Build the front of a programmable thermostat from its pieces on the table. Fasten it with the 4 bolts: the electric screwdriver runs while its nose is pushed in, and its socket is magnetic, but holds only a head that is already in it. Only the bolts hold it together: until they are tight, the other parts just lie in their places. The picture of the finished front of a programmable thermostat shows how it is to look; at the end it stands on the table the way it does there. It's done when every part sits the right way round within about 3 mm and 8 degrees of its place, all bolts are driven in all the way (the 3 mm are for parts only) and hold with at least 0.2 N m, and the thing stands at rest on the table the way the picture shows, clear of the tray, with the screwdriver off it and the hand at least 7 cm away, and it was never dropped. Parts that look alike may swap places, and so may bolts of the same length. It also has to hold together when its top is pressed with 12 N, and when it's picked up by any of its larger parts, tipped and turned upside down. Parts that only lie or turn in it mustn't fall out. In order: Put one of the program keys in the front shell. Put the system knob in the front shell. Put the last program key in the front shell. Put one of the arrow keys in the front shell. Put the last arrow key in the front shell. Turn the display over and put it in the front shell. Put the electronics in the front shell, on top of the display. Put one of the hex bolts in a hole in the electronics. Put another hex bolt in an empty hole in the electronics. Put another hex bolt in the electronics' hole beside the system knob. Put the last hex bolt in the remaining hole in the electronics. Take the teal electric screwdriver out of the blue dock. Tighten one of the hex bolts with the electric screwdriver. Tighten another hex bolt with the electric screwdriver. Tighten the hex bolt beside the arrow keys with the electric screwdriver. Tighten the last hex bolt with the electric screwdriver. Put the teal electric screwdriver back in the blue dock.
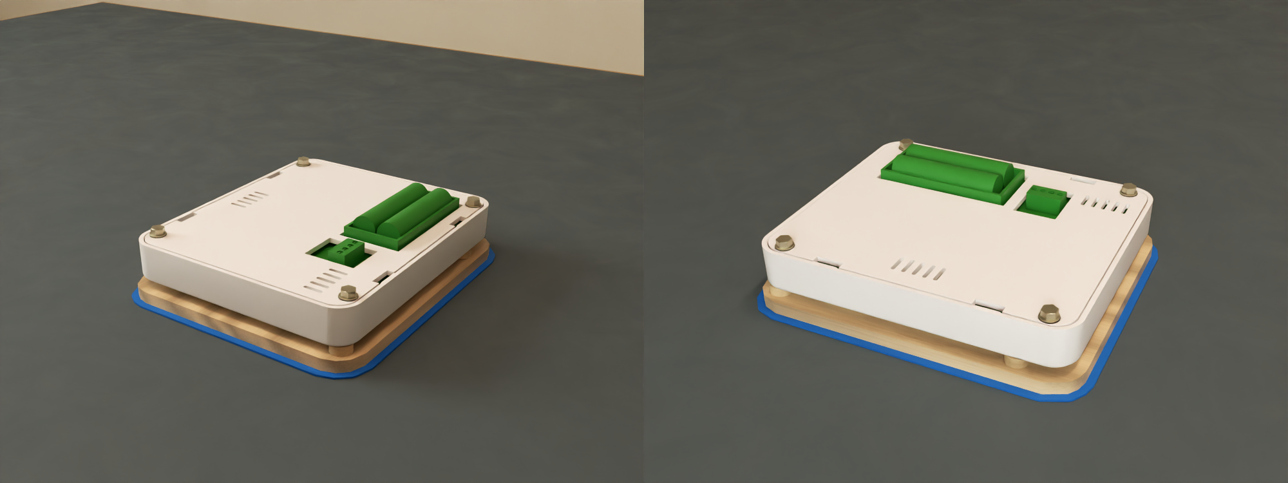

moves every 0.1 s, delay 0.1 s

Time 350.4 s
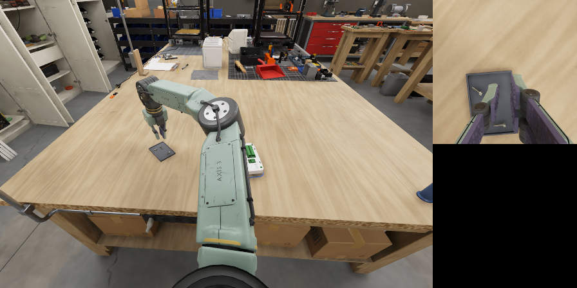C541 R433627409490599513577499563014e503559336

R497523496
R500518499
R501510499
R501503500
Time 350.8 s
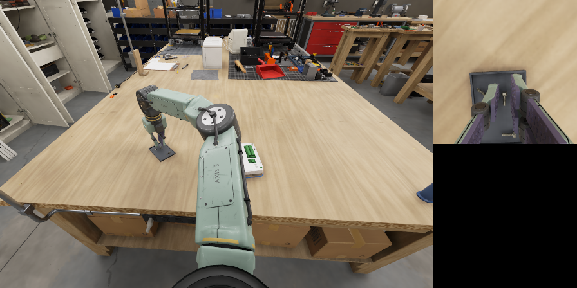C542 R432635407490599510576501564014e502564337

hold
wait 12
R500501500
R500502499
R500503499500500499500
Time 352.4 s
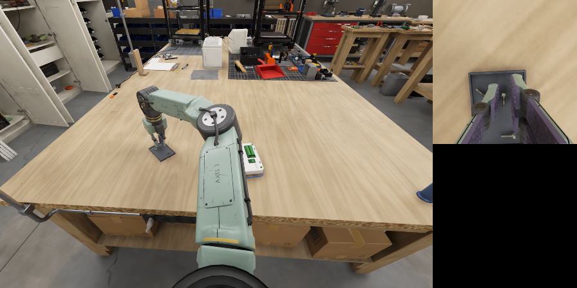C541 R432635407490599510577501564014e502564337

R500503499
R500503500
R501503500
R501503500
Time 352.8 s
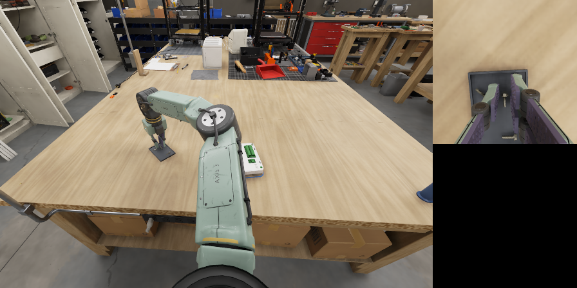C541 R432636406491599510577500564014e502565337

R500503500
R500502500
hold
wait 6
R500502500500501500493
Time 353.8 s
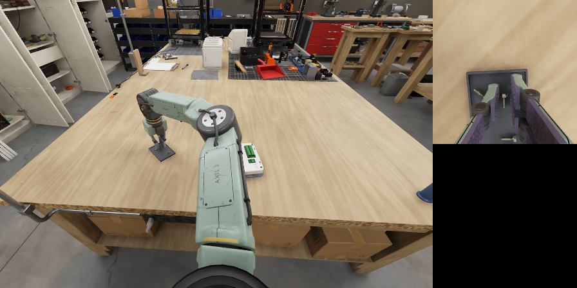C541 R432637406491599511577500564014e502565337

hold
hold
hold
hold
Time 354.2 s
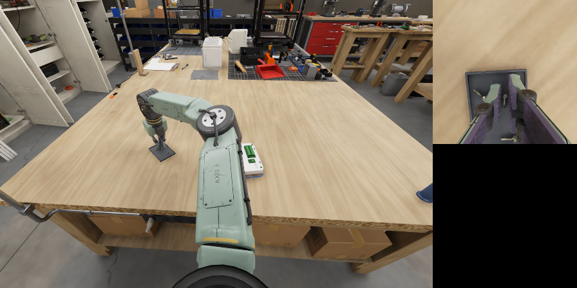C541 R432637406491599511577500564009e502565337

R499501499500500500497
hold
R500501500
hold
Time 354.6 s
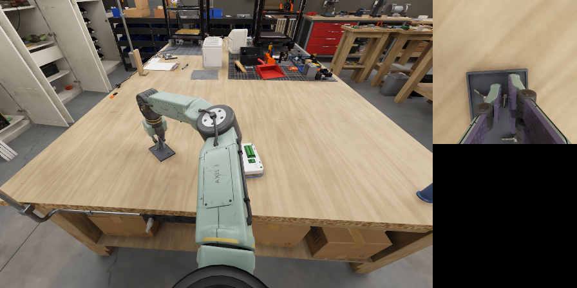C541 R432637406491599511577500564008e502565337

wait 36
R500496500
R499484500
R504472500501501499500
R515465500502504495500
